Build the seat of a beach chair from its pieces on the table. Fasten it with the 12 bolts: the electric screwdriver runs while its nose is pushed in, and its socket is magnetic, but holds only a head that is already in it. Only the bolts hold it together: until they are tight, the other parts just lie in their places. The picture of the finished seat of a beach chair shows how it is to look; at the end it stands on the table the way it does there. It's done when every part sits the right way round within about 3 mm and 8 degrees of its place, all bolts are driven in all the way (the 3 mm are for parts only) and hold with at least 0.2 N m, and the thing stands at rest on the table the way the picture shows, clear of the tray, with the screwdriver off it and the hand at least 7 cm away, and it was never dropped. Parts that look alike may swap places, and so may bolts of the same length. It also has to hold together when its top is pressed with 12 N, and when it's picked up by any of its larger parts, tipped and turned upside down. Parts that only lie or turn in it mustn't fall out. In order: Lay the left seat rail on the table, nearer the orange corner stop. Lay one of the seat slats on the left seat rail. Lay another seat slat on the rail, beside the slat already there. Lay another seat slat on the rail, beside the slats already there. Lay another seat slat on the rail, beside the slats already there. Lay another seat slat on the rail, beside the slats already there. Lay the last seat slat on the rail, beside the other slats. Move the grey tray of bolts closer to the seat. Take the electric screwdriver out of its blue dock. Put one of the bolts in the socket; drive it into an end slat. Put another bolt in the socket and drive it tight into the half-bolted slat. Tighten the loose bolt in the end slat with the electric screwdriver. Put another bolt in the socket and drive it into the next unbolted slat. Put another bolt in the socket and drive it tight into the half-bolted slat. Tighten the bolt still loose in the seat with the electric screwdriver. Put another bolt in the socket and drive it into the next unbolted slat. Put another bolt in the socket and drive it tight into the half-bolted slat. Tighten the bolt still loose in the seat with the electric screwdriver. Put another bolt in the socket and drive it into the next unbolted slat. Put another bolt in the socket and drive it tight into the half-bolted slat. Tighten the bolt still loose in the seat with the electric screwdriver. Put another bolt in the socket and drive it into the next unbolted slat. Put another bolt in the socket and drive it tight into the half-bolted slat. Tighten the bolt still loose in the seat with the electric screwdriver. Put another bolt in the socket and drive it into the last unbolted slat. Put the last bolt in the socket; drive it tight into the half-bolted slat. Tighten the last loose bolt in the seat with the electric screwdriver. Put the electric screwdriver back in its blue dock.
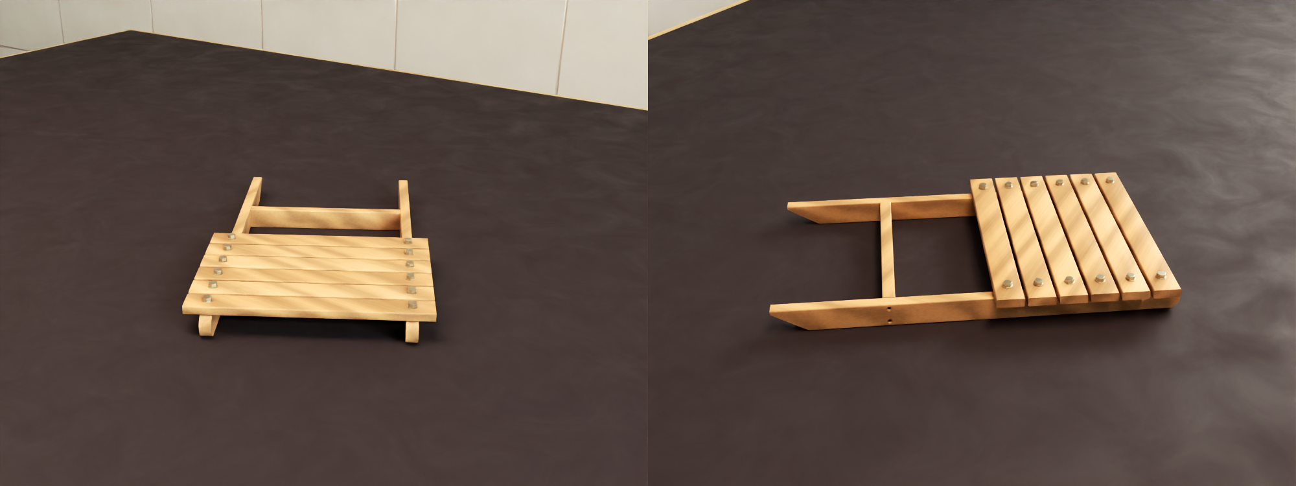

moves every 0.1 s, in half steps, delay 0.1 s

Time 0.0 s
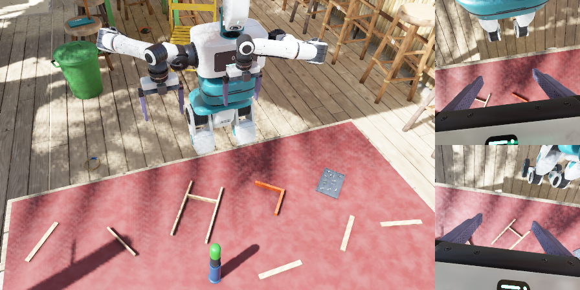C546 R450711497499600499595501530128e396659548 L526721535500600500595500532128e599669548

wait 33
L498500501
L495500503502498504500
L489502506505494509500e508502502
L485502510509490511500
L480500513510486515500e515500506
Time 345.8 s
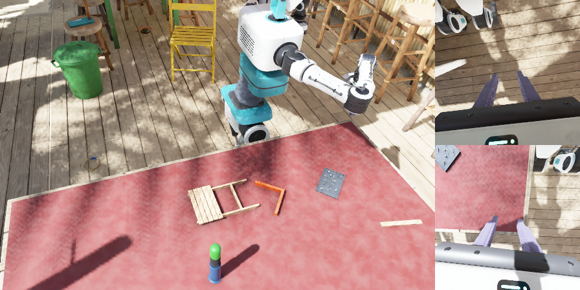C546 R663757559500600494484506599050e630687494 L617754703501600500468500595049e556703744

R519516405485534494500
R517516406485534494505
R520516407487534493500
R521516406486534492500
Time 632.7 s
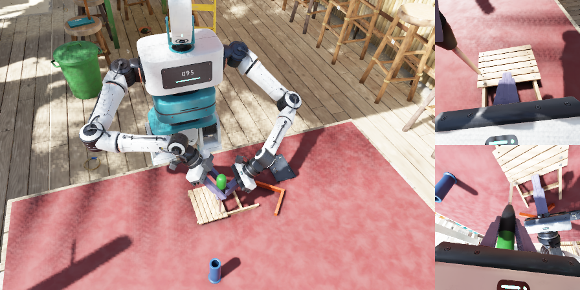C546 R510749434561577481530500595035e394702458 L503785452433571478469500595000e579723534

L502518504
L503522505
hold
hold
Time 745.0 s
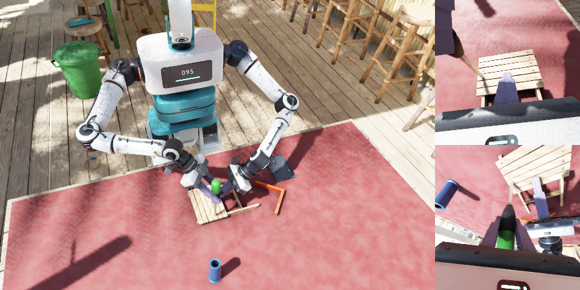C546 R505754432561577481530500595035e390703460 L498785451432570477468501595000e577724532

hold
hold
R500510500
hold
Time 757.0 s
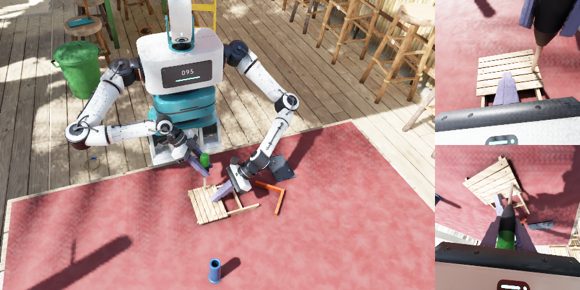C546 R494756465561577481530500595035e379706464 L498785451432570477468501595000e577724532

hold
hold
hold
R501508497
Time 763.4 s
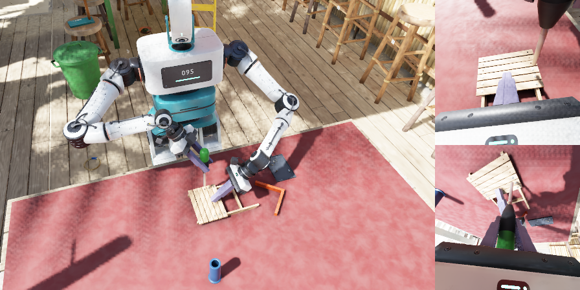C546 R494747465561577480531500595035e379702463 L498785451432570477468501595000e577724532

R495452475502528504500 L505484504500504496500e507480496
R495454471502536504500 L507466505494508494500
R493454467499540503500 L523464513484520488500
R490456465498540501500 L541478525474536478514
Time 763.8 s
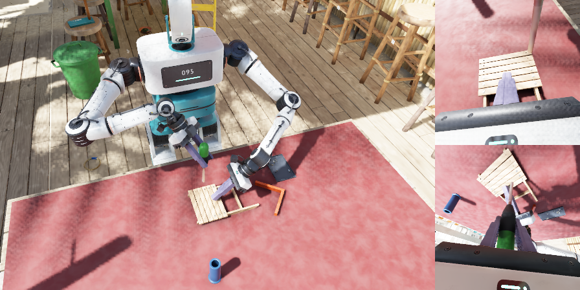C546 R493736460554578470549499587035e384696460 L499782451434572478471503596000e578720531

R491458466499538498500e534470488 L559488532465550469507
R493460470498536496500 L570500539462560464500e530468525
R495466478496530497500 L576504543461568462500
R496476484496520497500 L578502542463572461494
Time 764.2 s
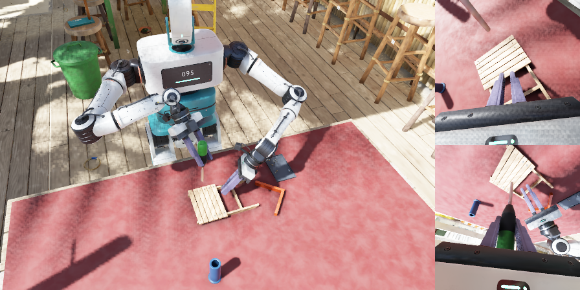C546 R492727452543578454573499569035e392690457 L510779459444581481510529595014e585714536

R496490493499510498500 L577508544468574463500
R498494496500504500500 L578504542471576464505
R500498500 L579504543474578466500
L580504542477580467500
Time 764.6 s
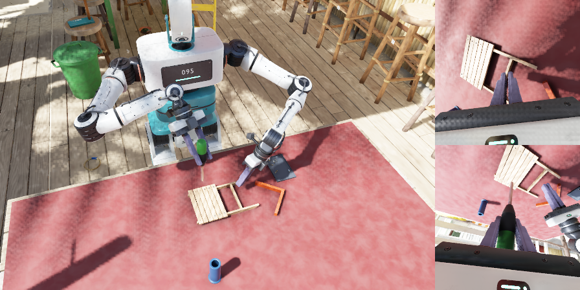C546 R491724450539577449579499561035e395687457 L527779468460591486566539564008e590708543

L579504543482582467500e518472524
L576504543485582469503
L578502542488584470500
L576502543493584472500
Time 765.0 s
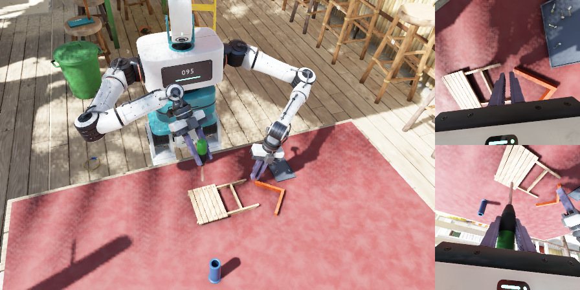C546 R491724450539577449579500561035e395687457 L544780478477597492597524506011e594702550

L573504542496580472500
L569506538500576475500
L556516531503562480500
L536528519502540487505
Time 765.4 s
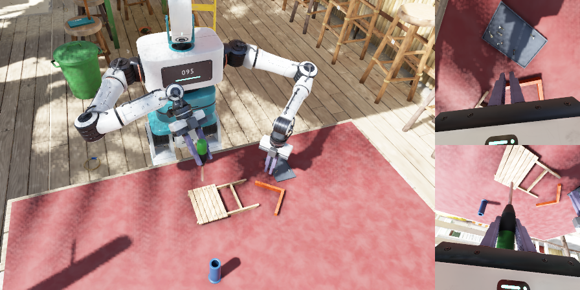C546 R491724450539577449579500561035e395687457 L560781488494600497585504447011e596699556

L519530510502520495500
L506524503501508497500
L501516502501502497496e499498494
L498506501500500500500
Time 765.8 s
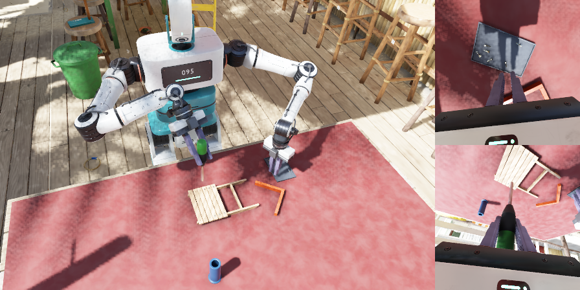C546 R491724450539577449579500561035e395687457 L566787491499600499573500431016e596700557

hold
L500500500
hold
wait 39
L506502506
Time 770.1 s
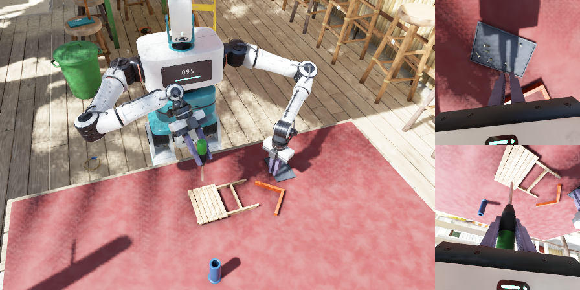C546 R491724450539577449579500561035e395687457 L565788491499600499573500431012e596700556

L512504514
L519508522
L523510526
L521514521500498500500
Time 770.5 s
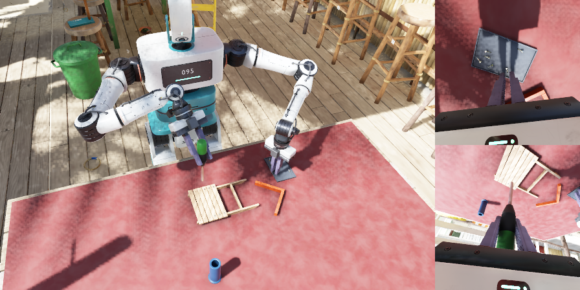C546 R491724450539577449579500561035e395687457 L568789494499600499573500431012e597699559

L511516512
L505514504
L503510501
L500506500
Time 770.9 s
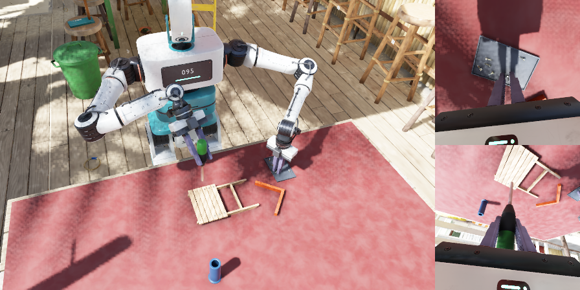C546 R491724450539577449579500561035e395687457 L571792497499600499573500432012e597699562

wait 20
L498504501500500500494
hold
hold
hold
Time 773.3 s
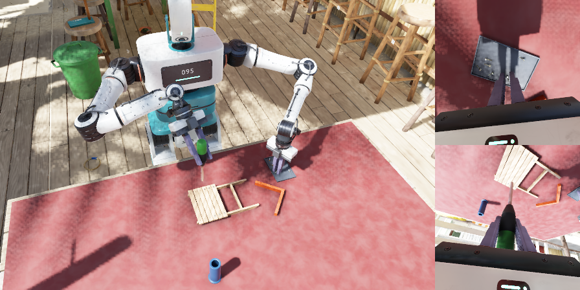C546 R491724450539577449579500561035e395687457 L571792497500600499573500432012e597699562

hold
L500504500
hold
L500500500
L500498500
L500492500500494500500
L500486500500482500500
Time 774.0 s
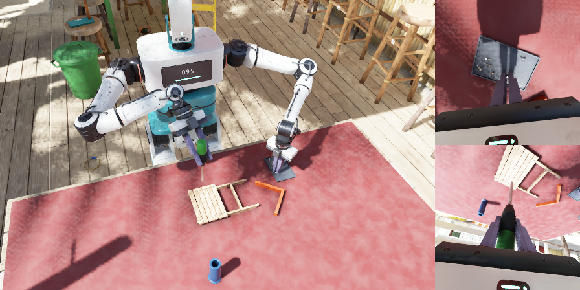C546 R491724450539577449579500561035e395687457 L571792497499600499573500432006e597699562

L502488499500466500500
L502494499500450500500
L500498500500438500500
L500498500500432500500
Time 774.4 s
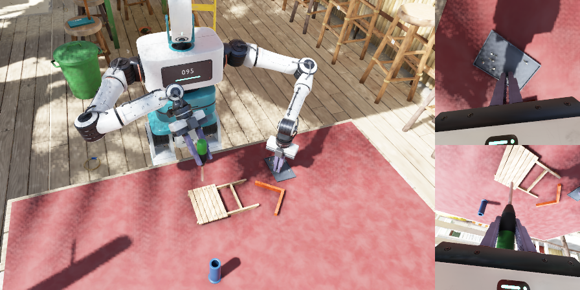C546 R491724450539577449579500561035e395687457 L571790496500600499590500457006e597699563

L501500502500430500500
L503500501500430500500
L500500500500432500500e501498497
L500502500500434500500
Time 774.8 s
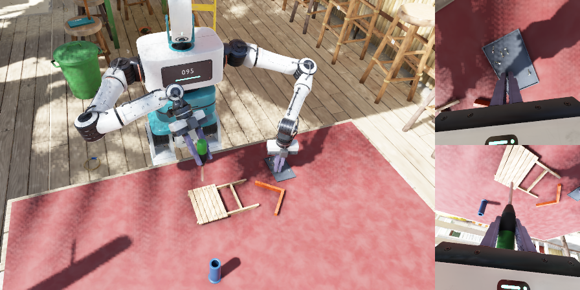C546 R491724450539577449579500561035e395687457 L571790496500600499600500509006e597700563

L500504500500446500500
L501508502500464500500
L502510499500480500500
L500510500
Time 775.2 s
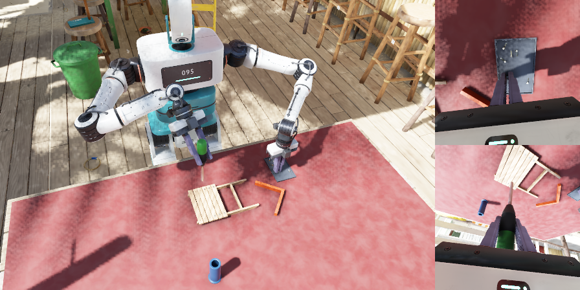C546 R491724450539577449579500561035e395688457 L571791496500600499590500543006e597700563

L500508500
L500504500500500500505
hold
hold
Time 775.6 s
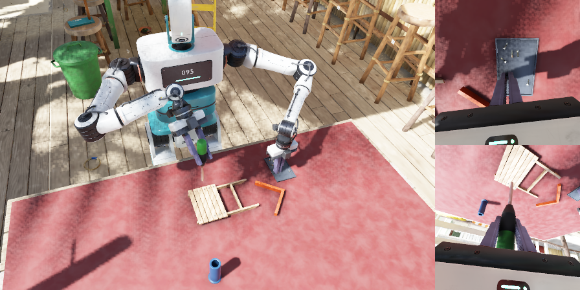C546 R491724450539577449579500561035e395688457 L571792496500600500589500545006e597701563

hold
hold
L499498498
L502492495
L507484484500496500500
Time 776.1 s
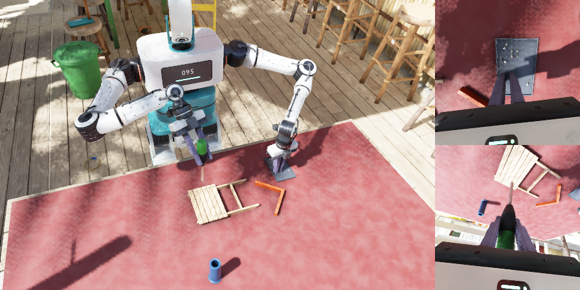C546 R491724450539577449579500561035e395688457 L571792496500600500589500545011e597701563

L513480474500492500500
L515484473500492500500
L514490476500494500500
L509494484
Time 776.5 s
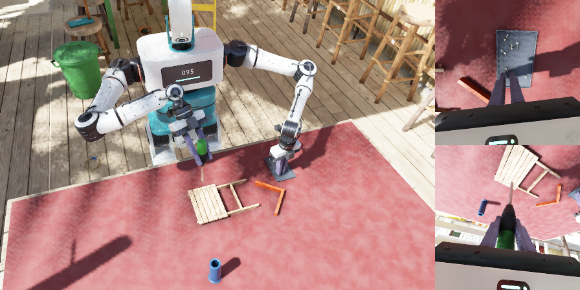C546 R491724450539577449579500561035e395688457 L574789492500600500587500549011e597701560

hold
hold
hold
hold
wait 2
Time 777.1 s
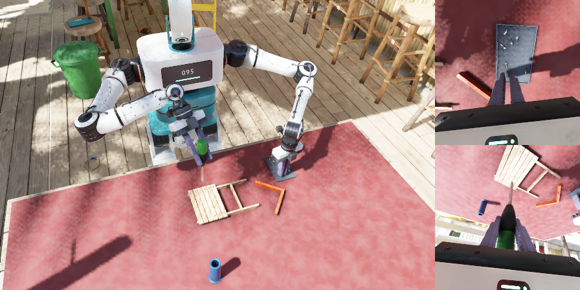C546 R491724450539577449579500561035e395688457 L575788489500600500587500550011e596701559

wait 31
L500500500500498500500
L498502505500496500500
L495504512500492500500
L494508517500488500500
L494510517498488501500
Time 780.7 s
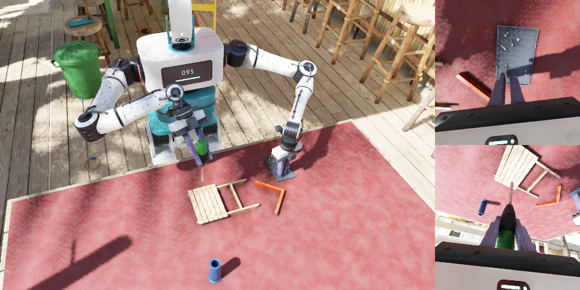C546 R491724450539577449579500561035e395688457 L574788491500600500585500553011e597701560

L494510510498492501500
L497512504
L500512500
L500510500
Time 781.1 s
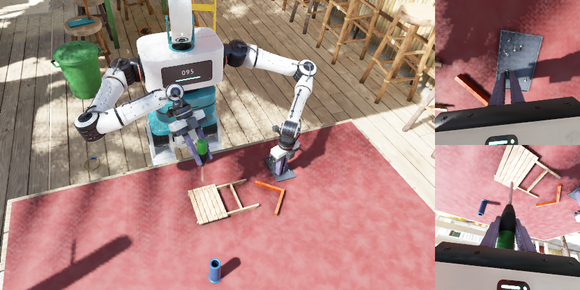C546 R491724450539577449579500561035e395688457 L573791493500600499581501558011e597701561

L500506500
L500504500500500500489
hold
hold
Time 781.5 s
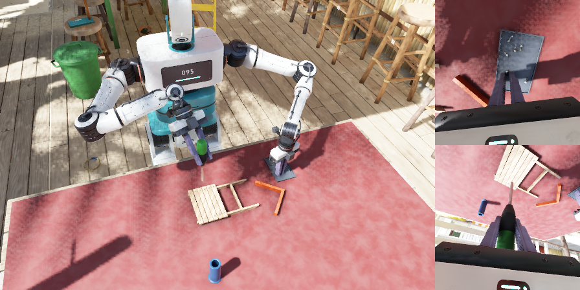C546 R491724450539577449579500561035e395688457 L573792493500600499581501558011e596702561

hold
hold
L499494498
L497484499
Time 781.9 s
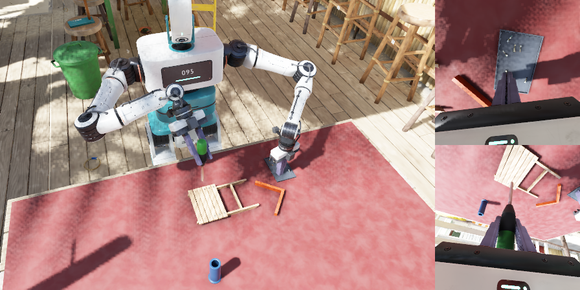C546 R491724450539577449579500561035e395688457 L573792493500600499581500558001e597702561

L489470497497494506500
L476462490493484513500
R501498502 L452466479489468526500
R504498503 L426474465484454541500e503492521
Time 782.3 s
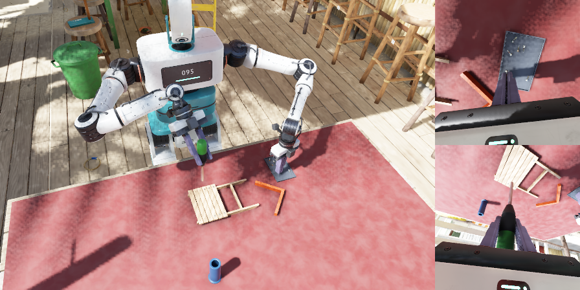C546 R491724450539577449579500561035e395688457 L571786492495600496578506563002e597700563

R516500505 L412480460482446551500
R531504510 L407482455486444558500
R547506515 L404480455492446564500
R558506518 L405476456495448566500
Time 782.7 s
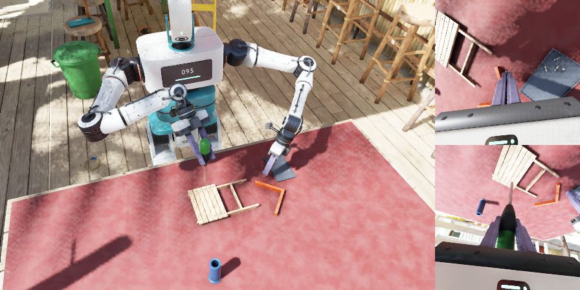C546 R495724451539577449579500561035e399687456 L553781483466591478541536584002e597700567

R563508520 L405474456501450568500
R561508519 L405474456506454572500
R549504514499500498500 L408474457509460575500e485548490
R534502511 L411474458512466576500
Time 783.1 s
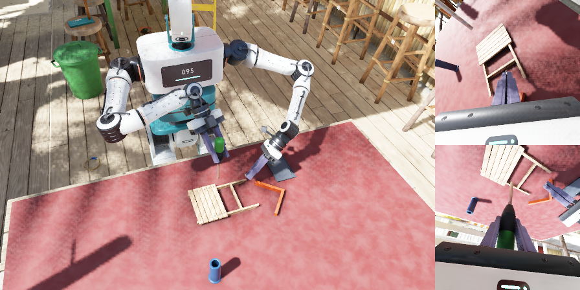C546 R508726455539577449579500561035e414688456 L533776473436565459486542590002e596707568

R517500506 L414474460515472574500
L418472463515478574500e449602498
L436476471512484559500e446596505
L458484482509490541500e453570505
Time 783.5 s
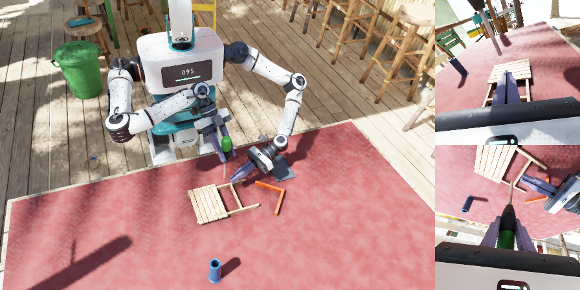C546 R513727457539577449579500561035e419689457 L514770464419528448450513585002e588724566

L479492491505496522500
L494498497
hold
hold
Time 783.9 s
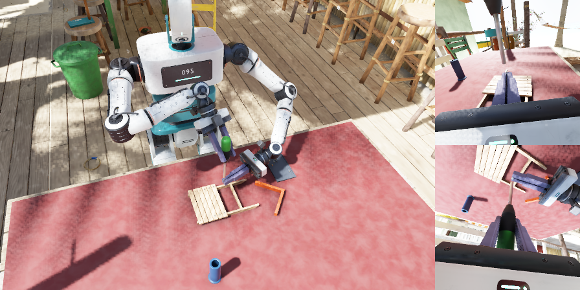C546 R513727457539576449579500561035e419689457 L509769461418514445445499583002e582733566

L498500501
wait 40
R498500501
R498504501
R499510503
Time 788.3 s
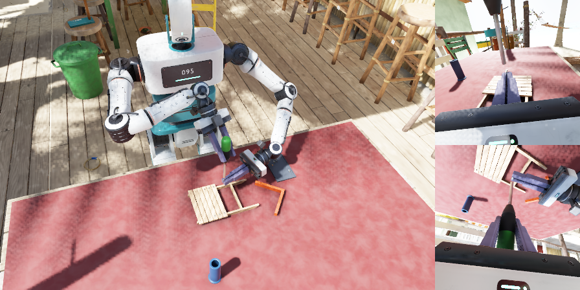C546 R513727457539576449579500561035e419689457 L509769461417514445445499583002e582733566

R499514503
R499512503
R498510501 L500498500
R498508501
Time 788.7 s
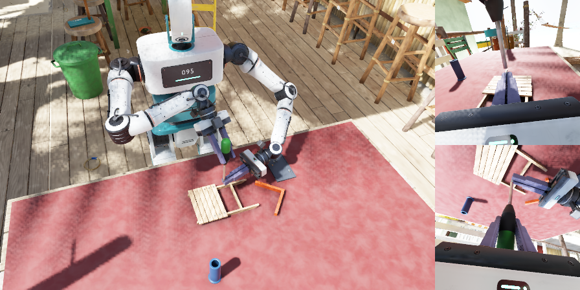C546 R512730457539576449579500561035e419690457 L509769461417514445445499583002e582733566

hold
R501502502
R501502502500496500500 Le495508503
R501500502500488500500 L498500501500506500500
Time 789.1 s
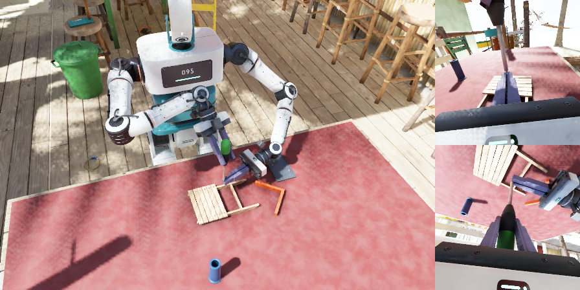C546 R512731457539577449579500561035e419691457 L509768461417514445445499583002e582733566

R502498504500480500500 L498500501500514500500e488514486
R505498504500472500500 L500500500500518500500
R505498504500468500500 L500500500500522500500e483510466
R503496505500468500500 L498500501500524500500
